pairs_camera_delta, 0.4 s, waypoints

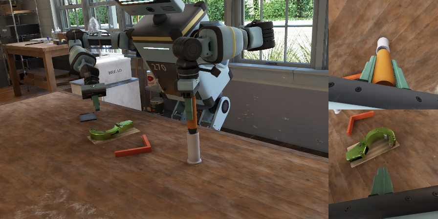R -303 -7 1501, 28 82 -50, -95 16 -27, 0. L 85 15 1059, 8 95 30, -27 31 -91, 32. Base. Camera 1264, -7 -95 -30

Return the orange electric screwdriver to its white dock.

R: position x=+0 y=+0 z=+0 rotation rx=-0.1 ry=+0.0 rz=+0.1 | L: position x=+0 y=+2 z=+1 rotation rx=-0.2 ry=-0.1 rz=+0.1 grip=-32 | base forward=+0 left=+0 turn_left=+0.0
